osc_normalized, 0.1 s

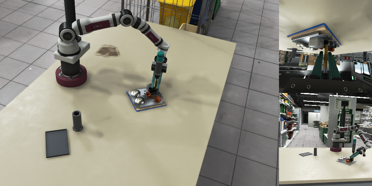R 470 63 820, 15 -85 -50, 98 17 0, 16. Camera 786 -1160 1820, -24 73 -64, 93 36 7

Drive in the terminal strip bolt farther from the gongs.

[0.000, 0.000, 0.000, 0.000, 0.000, 0.000, 0.99]
